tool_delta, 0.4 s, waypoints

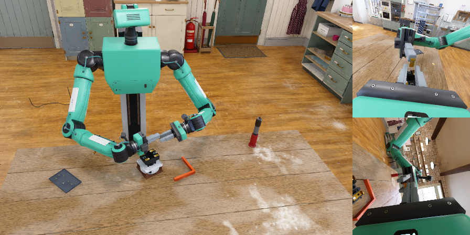R -50 918 1112, 81 -7 58, -7 -100 -3, 0. L -28 943 1126, -90 27 -35, -36 0 93, 20. Base. Camera 1166, 3 58 81, 100 -5 0

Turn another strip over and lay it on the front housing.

R501500495501500500501 L499500474500499500540 B500500500
